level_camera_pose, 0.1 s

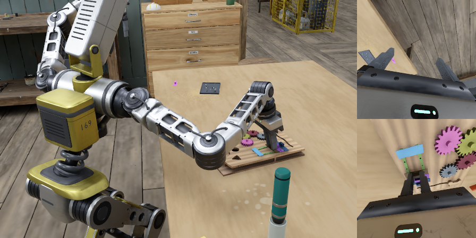R 293 639 1103, 24 97 8, -34 0 94, 17. L -306 379 1735, 0 100 1, -83 0 56, 110. Base. Camera 691, -2 43 90, 100 4 0
R573660526524597508466500594017 L423595684500600501417500556110 B500500500

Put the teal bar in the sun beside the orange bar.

R573660526524597508466500594012
